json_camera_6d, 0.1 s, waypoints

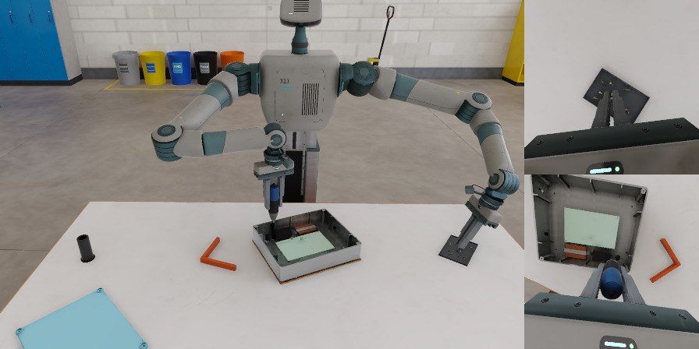R 40 104 1386, 0 89 46, -92 18 -34, 37. L 703 243 1388, -33 84 43, -3 -46 89, 7. Base. Camera 896, -1 -89 -46
{"right": {"position": [0.040, 0.104, 1.386], "rotation": [0.381, 0.422, -0.823, -0.925, 0.176, -0.338], "gripper": 0.037}, "left": {"position": [0.703, 0.243, 1.388], "rotation": [-0.945, -0.278, -0.172, -0.027, -0.458, 0.889], "gripper": 0.007}, "base": [0.000, 0.000, 0.000]}

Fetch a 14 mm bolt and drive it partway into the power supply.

{"right": {"position": [0.041, 0.105, 1.387], "rotation": [0.381, 0.422, -0.823, -0.925, 0.176, -0.338], "gripper": 0.000}, "left": {"position": [0.703, 0.242, 1.387], "rotation": [-0.944, -0.275, -0.181, -0.037, -0.459, 0.888], "gripper": 0.009}, "base": [0.000, 0.000, 0.000]}
